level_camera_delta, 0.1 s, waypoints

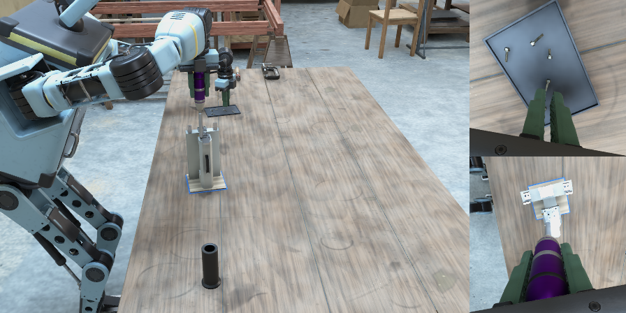R -109 498 1275, -1 100 0, 98 1 21, 32. L -47 790 1890, 1 100 0, 44 0 90, 8. Base. Camera 831, -1 49 87, 100 1 0

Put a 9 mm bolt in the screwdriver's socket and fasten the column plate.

R500499500500500499468 L500499500500501500501 B500500500
